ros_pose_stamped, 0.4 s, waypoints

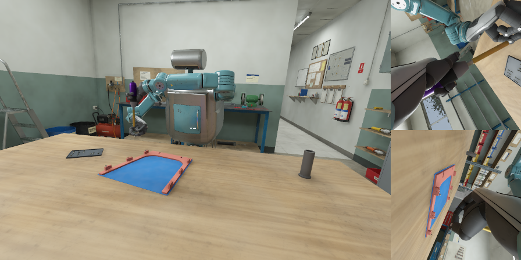R 520 -116 94, 88 17 -45, -15 98 8, 0, tips 18 41 106, 19 53 108, 6 46 62. L 549 -156 278, 66 -65 -36, 71 70 4, 0, tips 66 -96 79, 21 -30 75, 5 -27 62. Base. Camera 1193 522 353, -89 -39 -24, -41 91 4
right_pose: {position: {x: 0.5201, y: -0.1163, z: 0.0939}, orientation: {x: -0.046, y: 0.849, z: 0.074, w: 0.521}}
right_gripper: {position: 0.0000}
right_thumb: {thumb_x: 0.0176, thumb_y: 0.0408, thumb_z: 0.1059}
right_index: {index_x: 0.0190, index_y: 0.0530, index_z: 0.1078}
right_middle: {middle_x: 0.0062, middle_y: 0.0456, middle_z: 0.0625}
left_pose: {position: {x: 0.5490, y: -0.1557, z: 0.2776}, orientation: {x: 0.330, y: 0.757, z: -0.203, w: 0.527}}
left_gripper: {position: 0.0000}
left_thumb: {thumb_x: 0.0657, thumb_y: -0.0956, thumb_z: 0.0790}
left_index: {index_x: 0.0211, index_y: -0.0299, index_z: 0.0751}
left_middle: {middle_x: 0.0052, middle_y: -0.0273, middle_z: 0.0621}
base: {forward: 0.0000, left: 0.0000, turn_left: 0.000}

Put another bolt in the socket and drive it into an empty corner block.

right_pose: {position: {x: 0.5167, y: -0.1171, z: 0.1027}, orientation: {x: -0.094, y: 0.779, z: 0.082, w: 0.614}}
right_thumb: {thumb_x: 0.0184, thumb_y: 0.0450, thumb_z: 0.1033}
right_index: {index_x: 0.0200, index_y: 0.0485, index_z: 0.1051}
right_middle: {middle_x: 0.0062, middle_y: 0.0456, middle_z: 0.0624}
left_pose: {position: {x: 0.5491, y: -0.1554, z: 0.2768}, orientation: {x: 0.329, y: 0.758, z: -0.201, w: 0.526}}
left_gripper: {position: 0.0005}
left_thumb: {thumb_x: 0.0646, thumb_y: -0.0954, thumb_z: 0.0801}
left_index: {index_x: 0.0215, index_y: -0.0300, index_z: 0.0671}
left_middle: {middle_x: 0.0055, middle_y: -0.0323, middle_z: 0.0574}
